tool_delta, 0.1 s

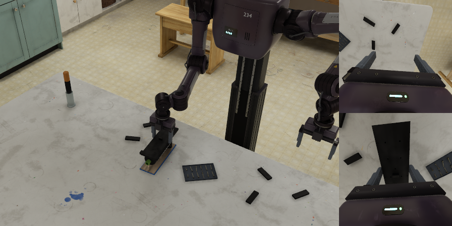R -20 1237 1422, -1 100 0, 90 1 -45, 74. L 558 1018 1110, 0 100 0, 83 0 -55, 110. Base. Camera 1332, 1 61 79, 100 -1 0

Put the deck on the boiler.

R500500502501499500516 L500500500500500500500 B500500500
